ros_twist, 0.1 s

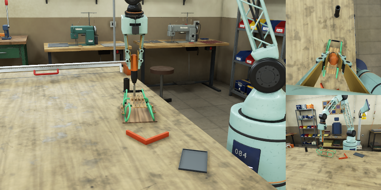R 246 -592 251, -11 -12 -99, -83 56 2, 33. Base. Camera 1208 527 547, -64 -70 -30, -74 67 1

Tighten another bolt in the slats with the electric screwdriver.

twist: {linear: {x: 0.000, y: 0.000, z: 0.000}, angular: {x: 0.00, y: 0.00, z: 0.00}}
gripper: {position: 0.000}
cmd_vel: {linear: {x: 0.000, y: 0.000}, angular: {z: 0.00}}
